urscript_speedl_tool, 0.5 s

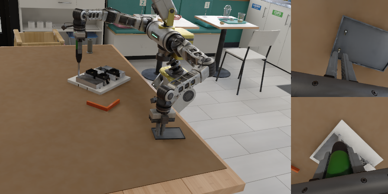R -329 608 1770, -1 100 0, -39 0 92, 37. L 150 790 1238, 0 100 0, 96 0 28, 10. Base. Camera 818, 5 44 90, 99 -11 0

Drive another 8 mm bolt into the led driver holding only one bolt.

speedl(in_tool([0.000, 0.000, 0.040, 0.00, 0.00, 0.01]), a=5) # right
rq_move(255) # right
speedl(in_tool([0.001, 0.000, 0.022, 0.00, 0.00, 0.00]), a=5) # left
rq_move(232) # left
set_base([0.000, 0.000, 0.000])
